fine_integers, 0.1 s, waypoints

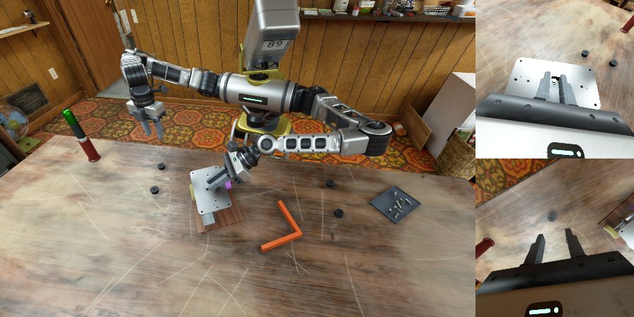R 380 -280 172, 0 0 -100, 0 100 0, 41. L 481 -15 116, 52 -66 -54, -82 -57 -8, 17. Base. Camera 871 215 635, -69 -25 -68, -34 94 -1
38006,-27977,17247,14,31392,-50,4052,48115,-1518,11594,21622,-11879,12342,1750,0,0,0

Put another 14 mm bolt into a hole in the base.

37977,-27985,17236,-89,31420,1,4052,48115,-1518,11794,21679,-11911,12344,1750,-68,5,-4
